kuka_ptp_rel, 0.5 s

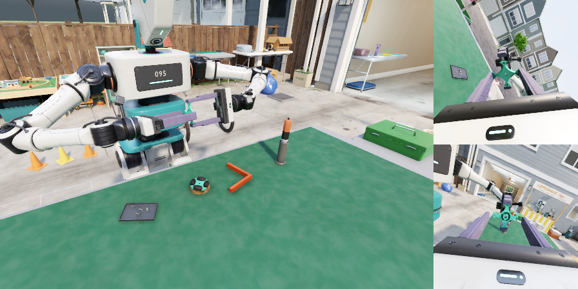R joints 45 58 -50 115 -30 44 -92, 399 -30 298, -1 100 0, 97 1 25, 92. L joints 79 59 -91 116 1 33 -28, 398 -2 300, 0 -100 0, -26 0 97, 73. Torso joints 310. Base. Camera 1038 -371 583, -70 53 -48, 59 81 2

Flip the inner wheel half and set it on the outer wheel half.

R: PTP_REL {A1 0.94, A2 -1.23, A3 -0.92, A4 0.19, A5 -1.29, A6 -1.24, A7 1.19}
L: GRIP(69.3)
